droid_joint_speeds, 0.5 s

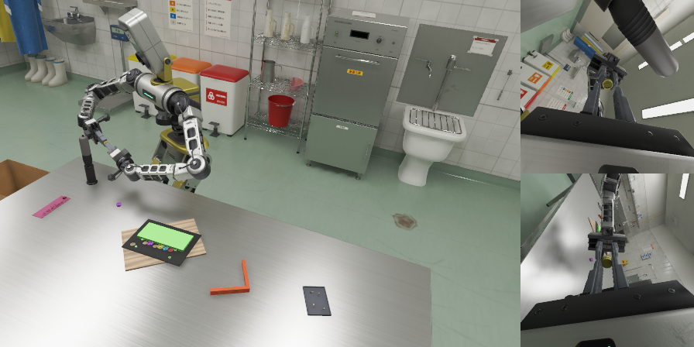R joints 46 57 -70 119 -37 31 16, 342 -19 172, 0 99 -14, 20 14 97, 17. L joints 32 54 -64 111 -13 41 4, 342 32 164, 0 -99 14, 48 12 87, 24. Torso joints 362. Base. Camera 902 1476 986, -62 -57 -53, -71 70 9

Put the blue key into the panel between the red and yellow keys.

[0.00, 0.00, 0.00, 0.00, 0.00, 0.00, 0.00, 0.91, 0.04, -0.06, -0.02, 0.00, -0.03, -0.06, 0.03, 0.91, 0.000, 0.000, 0.000, 0.000]
